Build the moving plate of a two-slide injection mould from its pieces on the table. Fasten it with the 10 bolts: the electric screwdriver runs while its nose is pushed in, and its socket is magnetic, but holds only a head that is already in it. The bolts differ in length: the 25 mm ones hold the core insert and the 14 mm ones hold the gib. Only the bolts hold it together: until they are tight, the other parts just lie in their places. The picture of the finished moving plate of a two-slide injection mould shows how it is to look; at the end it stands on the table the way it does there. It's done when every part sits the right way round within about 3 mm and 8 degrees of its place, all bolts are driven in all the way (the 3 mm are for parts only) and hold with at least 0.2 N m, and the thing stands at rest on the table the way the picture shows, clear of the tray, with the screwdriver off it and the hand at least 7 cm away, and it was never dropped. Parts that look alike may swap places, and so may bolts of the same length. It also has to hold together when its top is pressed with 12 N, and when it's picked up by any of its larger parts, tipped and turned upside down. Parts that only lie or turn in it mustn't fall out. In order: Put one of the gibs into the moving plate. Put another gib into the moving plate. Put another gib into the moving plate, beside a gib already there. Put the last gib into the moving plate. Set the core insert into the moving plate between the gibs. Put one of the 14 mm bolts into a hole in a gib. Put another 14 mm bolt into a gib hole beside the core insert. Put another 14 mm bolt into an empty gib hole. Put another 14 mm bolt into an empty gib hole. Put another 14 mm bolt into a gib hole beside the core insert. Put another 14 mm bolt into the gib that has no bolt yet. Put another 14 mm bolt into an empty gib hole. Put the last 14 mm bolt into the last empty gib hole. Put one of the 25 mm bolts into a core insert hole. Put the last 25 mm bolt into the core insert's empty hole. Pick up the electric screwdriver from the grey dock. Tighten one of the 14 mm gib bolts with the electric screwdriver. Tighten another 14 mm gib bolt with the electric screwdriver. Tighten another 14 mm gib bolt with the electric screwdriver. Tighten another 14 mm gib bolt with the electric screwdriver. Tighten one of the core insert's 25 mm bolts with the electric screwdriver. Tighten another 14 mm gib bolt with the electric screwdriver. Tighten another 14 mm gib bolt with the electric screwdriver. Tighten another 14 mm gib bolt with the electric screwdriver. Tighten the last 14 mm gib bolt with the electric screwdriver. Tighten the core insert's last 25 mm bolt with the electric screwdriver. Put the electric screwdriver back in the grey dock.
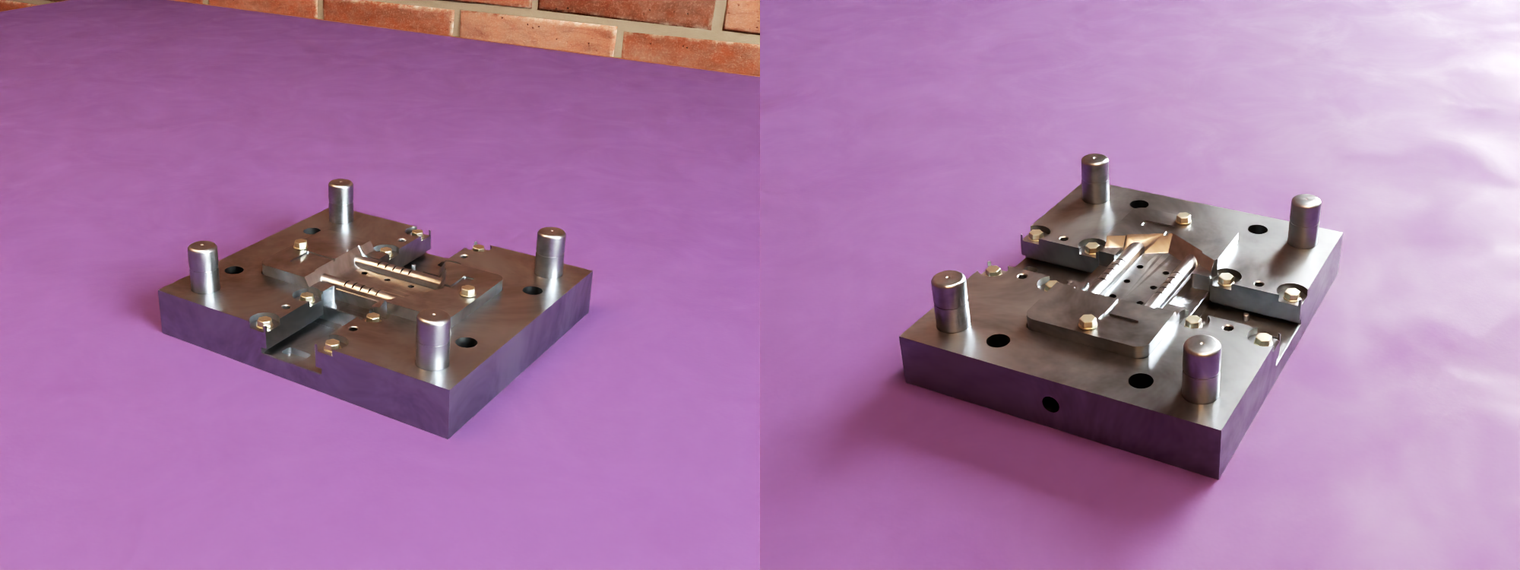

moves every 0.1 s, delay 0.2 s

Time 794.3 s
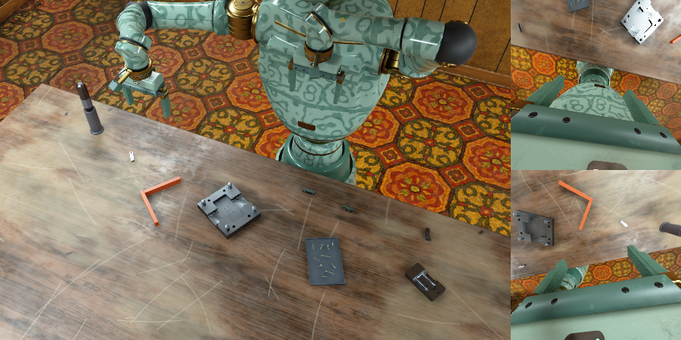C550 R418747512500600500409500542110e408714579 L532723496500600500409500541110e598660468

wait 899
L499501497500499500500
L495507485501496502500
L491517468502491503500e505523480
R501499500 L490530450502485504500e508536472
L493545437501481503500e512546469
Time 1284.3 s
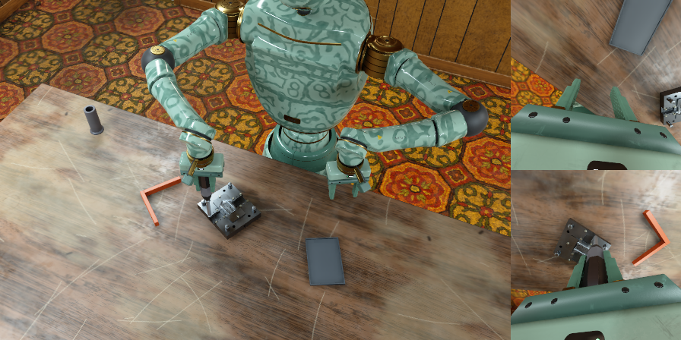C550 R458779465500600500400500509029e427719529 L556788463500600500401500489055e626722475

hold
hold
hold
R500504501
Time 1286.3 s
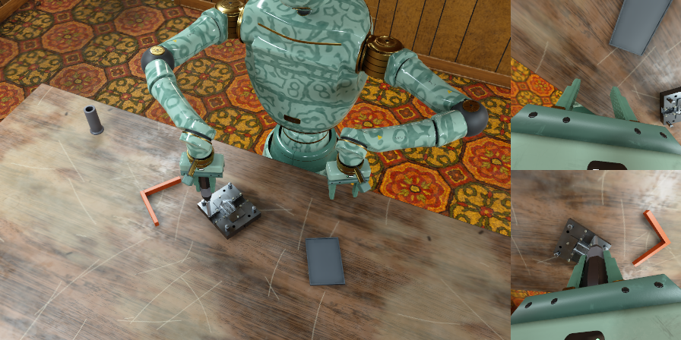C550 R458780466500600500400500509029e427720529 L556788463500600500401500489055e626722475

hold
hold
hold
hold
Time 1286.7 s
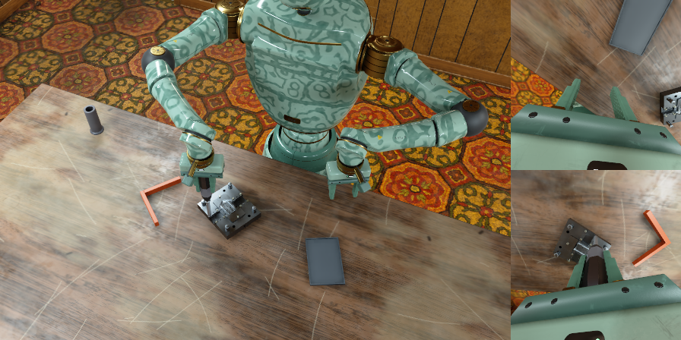C550 R458780465500600500400500509029e427720529 L556788463500600500401500489055e626722475

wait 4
R500502501
R500500501
R500496500
R501490499
R505485494
R511482487
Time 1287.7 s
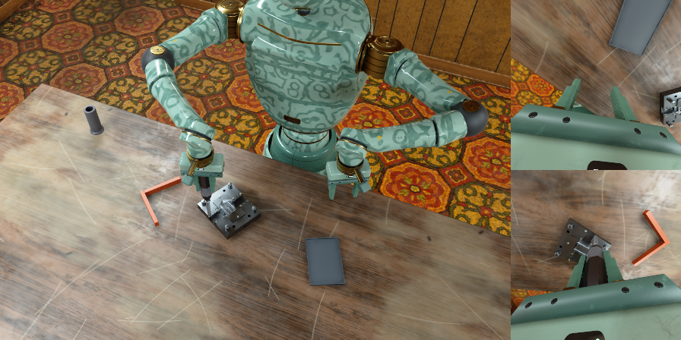C550 R458779465500600500400500509029e427719529 L556788462500600500401500489055e626722475

R513488483
R512494483
R508498488
R504499495
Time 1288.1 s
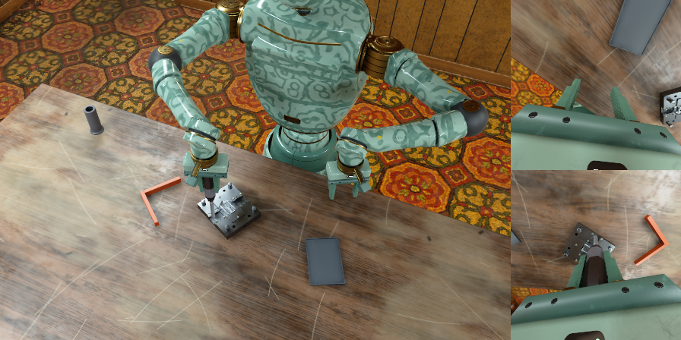C550 R463774459500600501400500509029e435717524 L556788462500600500401500489055e626722475

hold
hold
hold
hold
hold
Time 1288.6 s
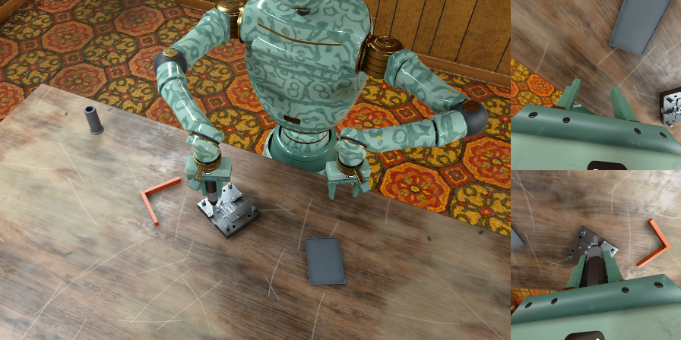C550 R464774457500600500400500509029e436717523 L556788462500600500401500489055e626722475

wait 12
R500500502
R501502503
R501504504
R500504504
R500504502
R500503501
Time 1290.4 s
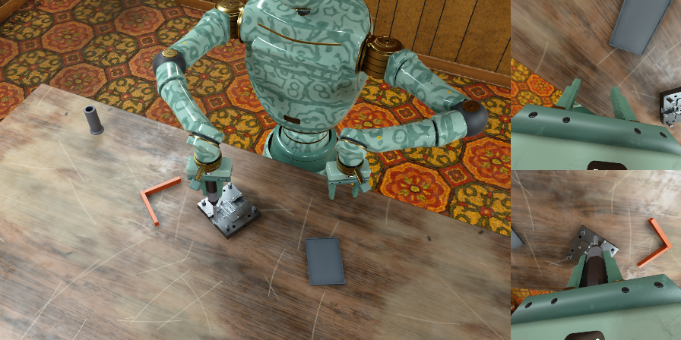C550 R464775458500600500400500509029e436718524 L556788462500600500401500489055e626722475

R500502500
R500501500
R500500501
R500500501
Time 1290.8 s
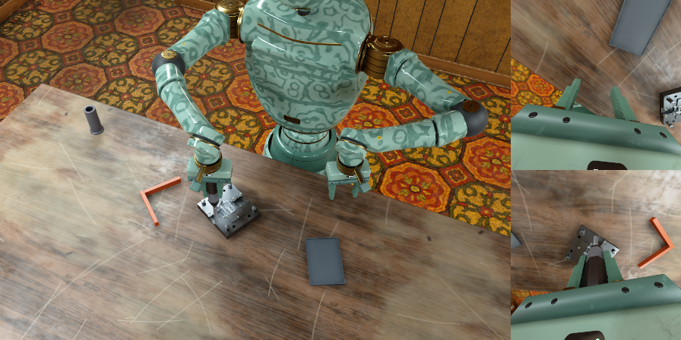C550 R464777459500600500400500509029e435719524 L556788462500600500401500489055e626722475

R500501501
R500502501
R500503501
R500504501
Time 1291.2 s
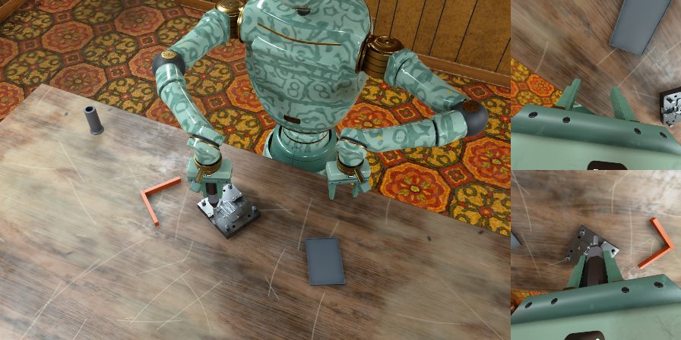C550 R464777459500600500400500509029e435719524 L556788462500600500401500489055e626722475

R500504501
R500504501
R500505501
hold
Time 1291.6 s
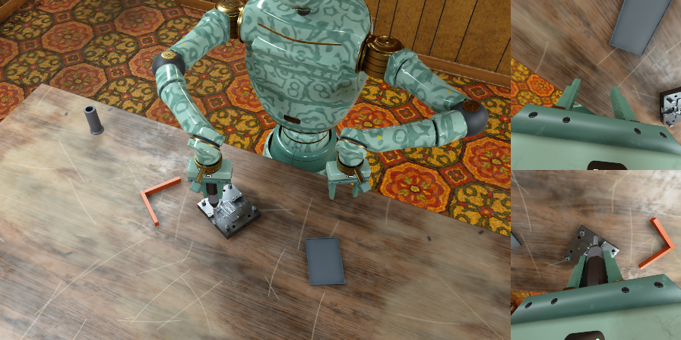C550 R464778459500600500400500509029e435720524 L556788463500600500401500489055e626722475

R500504501
hold
hold
hold
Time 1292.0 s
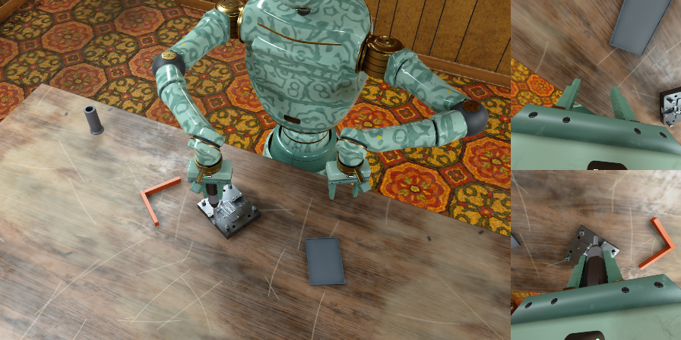C550 R464778459500600500400500509029e435720524 L556788463500600500401500489055e626722475

hold
R500504500
hold
hold
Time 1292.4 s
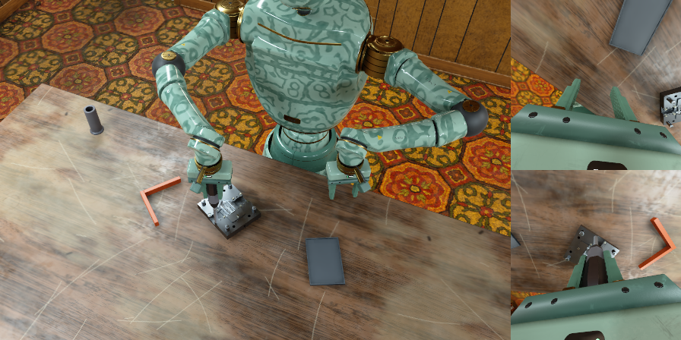C550 R464778459500600500400500509029e435720524 L556788463500600500401500489055e626722475

hold
hold
hold
hold
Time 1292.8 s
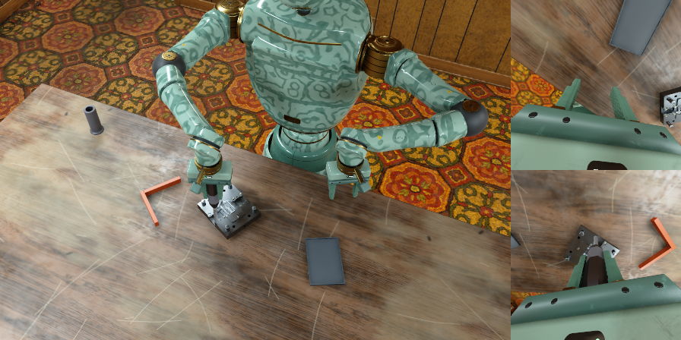C550 R464779459500600500400500509029e435720524 L556788463500600500401500489055e626722475

R500504501
hold
hold
hold
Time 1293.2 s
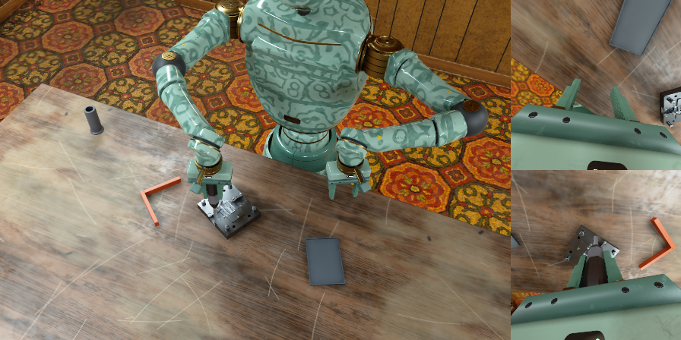C550 R464779459500600500400500509029e435720524 L556788463500600500401500489055e626722475

hold
hold
R500504501
hold
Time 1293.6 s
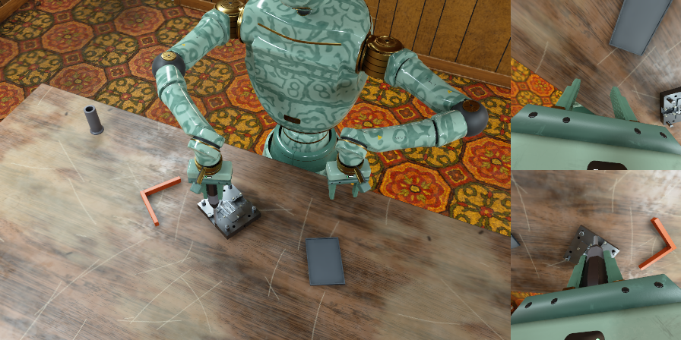C550 R464779459500600500400500509029e435720524 L556788463500600500401500489055e626722475

hold
R500504500
hold
hold
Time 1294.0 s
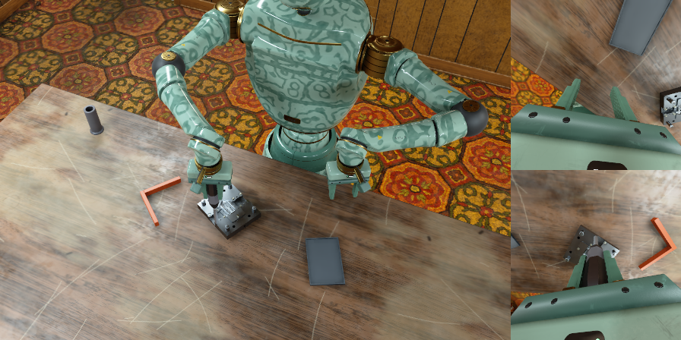C550 R464779459500600500400500509029e435720524 L556788463500600500401500489055e626722475

hold
hold
hold
hold
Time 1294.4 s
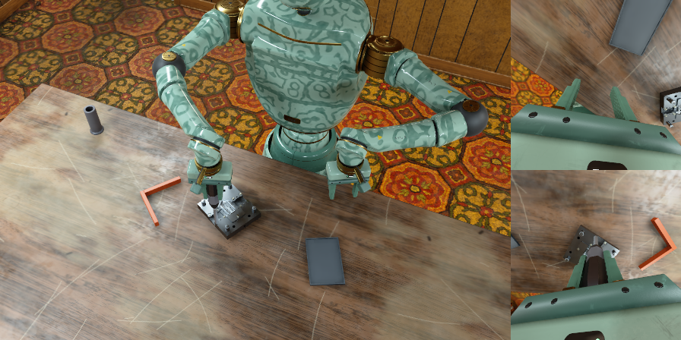C550 R464779459500600500400500509029e435720524 L556788463500600500401500489055e626722475

R500504501
hold
hold
hold
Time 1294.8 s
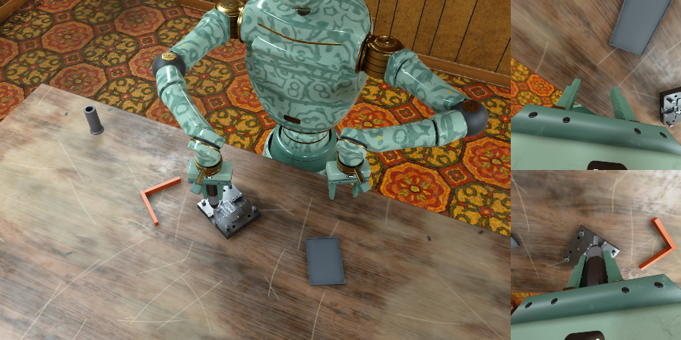C550 R464779459500600500400500509029e435720524 L556788463500600500401500489055e626722475

hold
hold
R500504500
hold
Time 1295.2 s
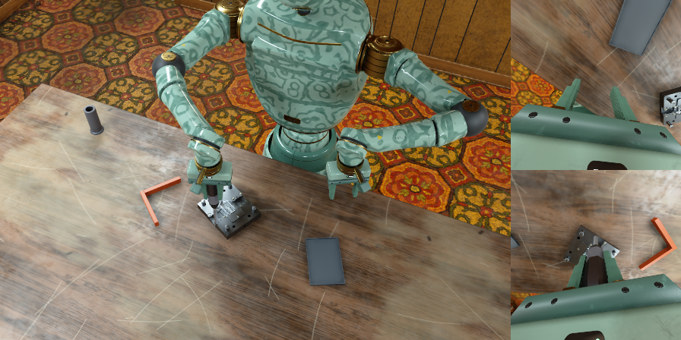C550 R464779459500600500400500509029e435721524 L556788463500600500401500489055e626722475

hold
R500504501
hold
hold
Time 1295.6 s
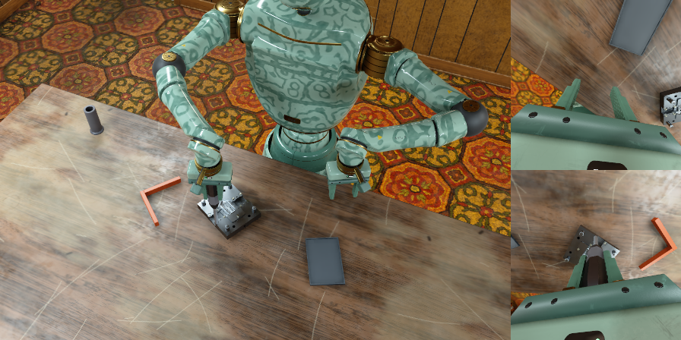C550 R464780459500600500400500509029e435721524 L556788463500600500401500489055e626722475

hold
hold
hold
hold
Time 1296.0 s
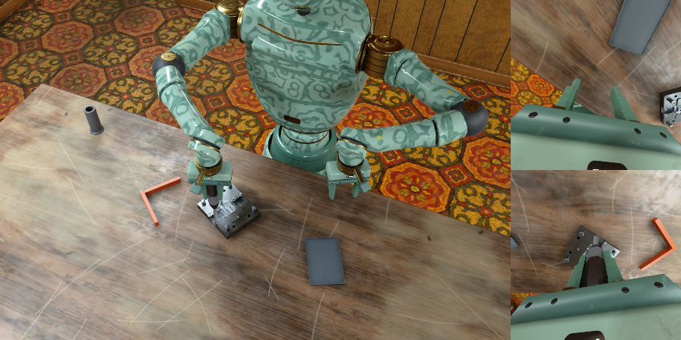C550 R464780459500600500400500509029e435721524 L556788463500600500401500489055e626722475

R500504500
hold
hold
hold
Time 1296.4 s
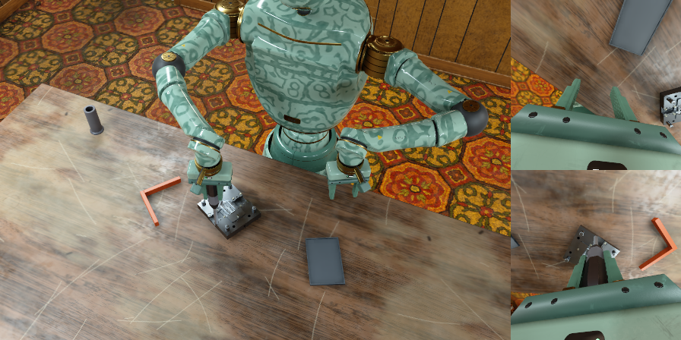C550 R464780459500600500400500509029e435721524 L556788463500600500401500489055e626722475

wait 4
R500502501
R500500501
R500495501
R501490501
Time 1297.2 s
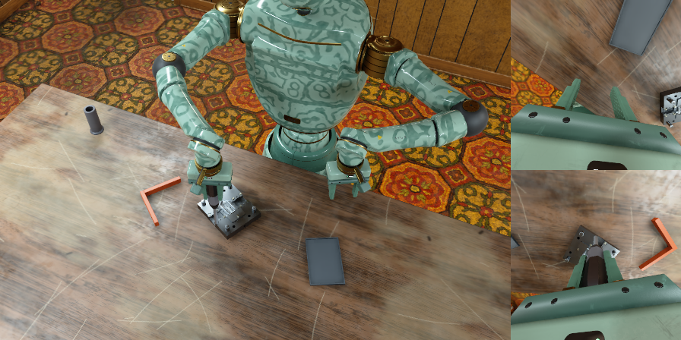C550 R464780459500600500400500509029e435721524 L556788463500600500401500489055e626722475

R505486504
R511483507
R512488508
R510495506
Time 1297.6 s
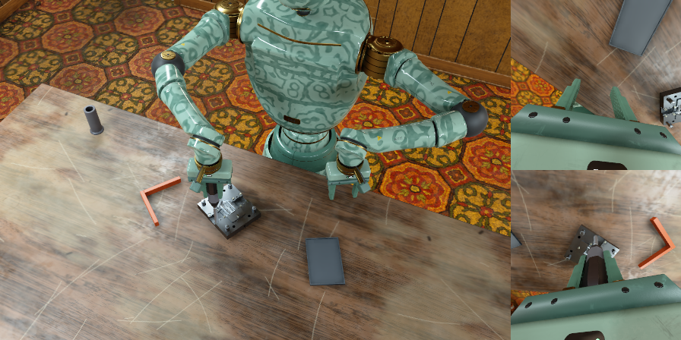C550 R464777459500600500400500509029e435719524 L556788462500600500401500489055e626722475

R506498504
R504498503
R502498502
hold
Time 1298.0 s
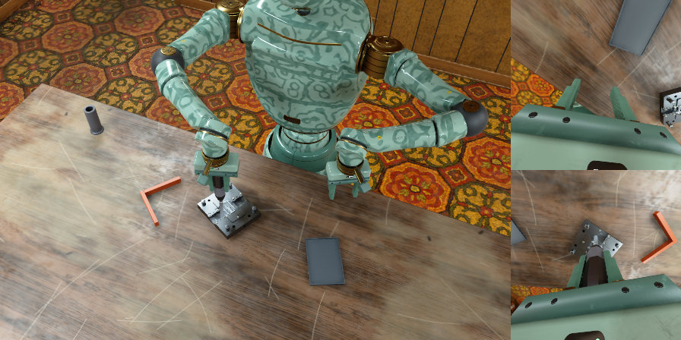C550 R468774462500600500400500509029e435716524 L556788462500600500401500489055e626722475

hold
hold
R501499501
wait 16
R500500502
R501502503
R501503504
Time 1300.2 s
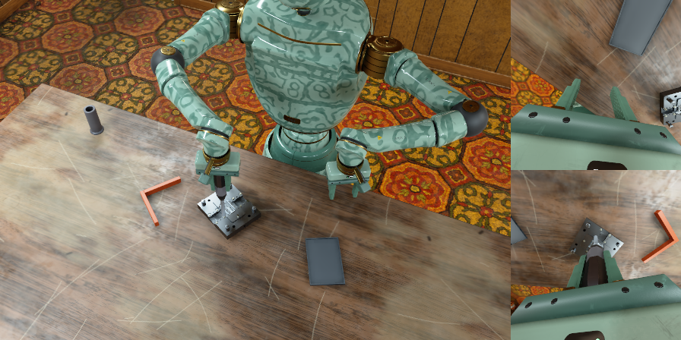C550 R469774462500600500400500509029e435716524 L556788462500600500401500489055e626722475

R501503503
R500503502
R500503501
R500502501
